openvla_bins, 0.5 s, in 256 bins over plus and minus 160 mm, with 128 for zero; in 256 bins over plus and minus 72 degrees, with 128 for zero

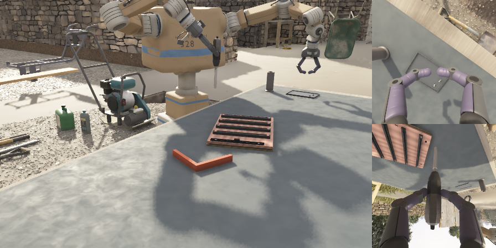R 116 -286 1343, 68 69 26, -6 -30 95, 22, tips 0 -20 146, 0 19 145. L 643 -266 1790, 1 86 51, 100 0 -2, 10, tips 0 13 130, 0 -13 131. Base. Camera 1196, 0 -95 -33

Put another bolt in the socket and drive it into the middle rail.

128 128 128 128 128 128 14 128 128 128 128 128 128 128 128 128 128 128 128 19 128 128 128 128 128 128 120 144 109
